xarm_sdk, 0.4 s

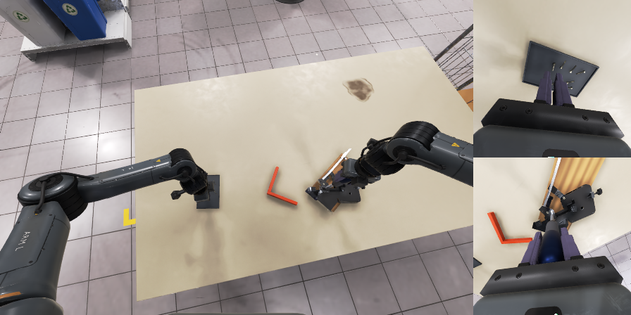R 395 -382 182, 0 -1 -100, -26 -97 1, 35. L 371 127 44, 1 -5 -100, 98 18 0, 10. Base. Head 0 69. Camera 216 0 857, 36 0 -93, 0 -100 0
right.set_servo_cartesian([395.5, -382.1, 182.2, 179.5, -0.2, -14.9])
right.set_gripper_position(318)
left.set_servo_cartesian([371.4, 126.5, 44.3, -179.8, 2.8, 100.1])
left.set_gripper_position(91)
base.move(0.0, 0.0, 0.0)
head.move(0.0, 68.8)

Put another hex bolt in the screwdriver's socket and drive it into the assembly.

right.set_servo_cartesian([395.4, -382.2, 179.4, 179.6, -0.5, -14.9])
right.set_gripper_position(0)
left.set_servo_cartesian([371.3, 126.7, 44.3, -179.8, 2.8, 100.1])
head.move(0.1, 68.8)
